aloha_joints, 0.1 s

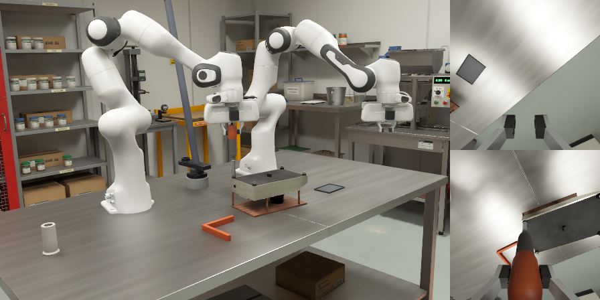R joints 29 -26 16 150 9 54 68, 333 -79 1051, 0 1 -100, 49 87 1, 34. L joints 7 10 -25 120 5 51 -67, 599 535 1010, 0 0 -100, 71 71 0, 24. Camera 1541 -1150 1297, -75 64 -19, 65 76 -3
[0.115, 0.168, -0.440, 2.096, 0.094, 0.897, -1.167, 0.30, 0.506, -0.448, 0.286, 2.625, 0.157, 0.948, 1.188, 0.43]

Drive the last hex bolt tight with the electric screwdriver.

[0.115, 0.168, -0.440, 2.095, 0.093, 0.898, -1.166, 0.30, 0.503, -0.439, 0.291, 2.628, 0.151, 0.946, 1.195, 0.00]
